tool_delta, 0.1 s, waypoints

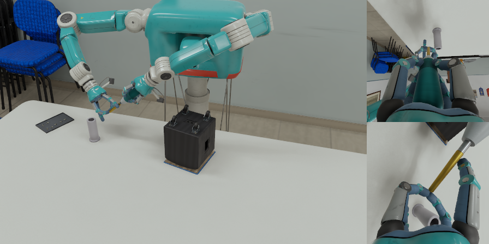R -324 813 1319, 56 71 -42, -60 0 -80, 0, tips 0 -5 110, 75 0 122, 0 5 111, -75 0 121. L -225 714 1286, -70 67 24, 19 50 -85, 26, tips 0 20 122, 20 0 122, 0 -20 122, -21 0 122. Base. Camera 1693, -1 55 84, 100 1 0

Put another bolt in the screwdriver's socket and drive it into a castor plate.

R500500500500500501501t500507495i500500500m500489490r500500500 L500500500500500489485t500470480i458505464m501538469r541506465 B499500500
